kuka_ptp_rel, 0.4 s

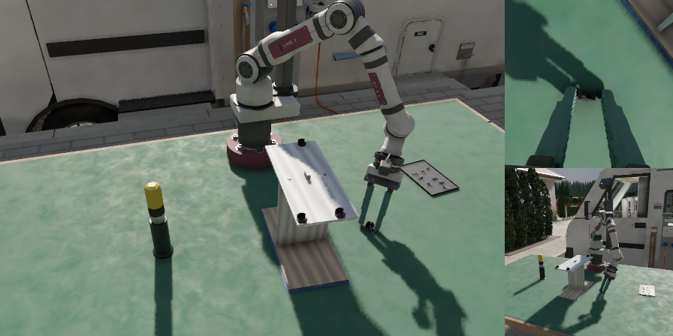R joints -39 49 100 -57 43 -69, 396 185 18, 30 -31 -90, -71 -70 0, 29. Camera 1079 -308 745, -78 22 -58, 27 96 0

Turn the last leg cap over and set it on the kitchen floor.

PTP_REL {A1 13.04, A2 0.16, A3 -6.71, A4 40.61, A5 1.95, A6 -48.12}
